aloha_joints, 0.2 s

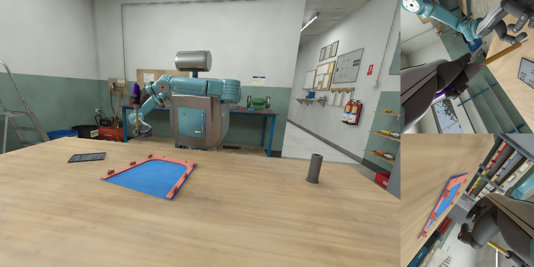R joints 20 51 -30 130 56 -20 -92, 504 -120 105, 95 25 -20, -26 97 -1, 5, tips 18 32 107, 18 62 108, 6 43 74. L joints 109 17 -89 92 121 -24 -106, 549 -156 279, 65 -67 -37, 73 68 4, 0, tips 66 -95 79, 21 -30 75, 5 -27 62. Torso joints 188. Base. Camera 1193 523 353, -89 -39 -24, -41 91 4
[1.906, 0.299, -1.548, 1.600, 2.116, -0.415, -1.853, 0.00, 0.066, -0.095, 0.079, 0.021, -0.030, 0.075, 0.005, -0.027, 0.062, 0.356, 0.895, -0.531, 2.277, 0.980, -0.343, -1.608, 0.05, 0.018, 0.032, 0.107, 0.018, 0.062, 0.108, 0.006, 0.043, 0.074, 0.188, 0.000, 0.000, 0.000]

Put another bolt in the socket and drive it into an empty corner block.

[1.914, 0.297, -1.544, 1.596, 2.119, -0.424, -1.845, 0.00, 0.065, -0.095, 0.080, 0.022, -0.030, 0.067, 0.006, -0.032, 0.057, 0.274, 0.930, -0.485, 2.337, 0.947, -0.326, -1.581, 0.06, 0.017, 0.032, 0.107, 0.018, 0.062, 0.108, 0.006, 0.043, 0.074, 0.188, 0.000, 0.000, 0.000]
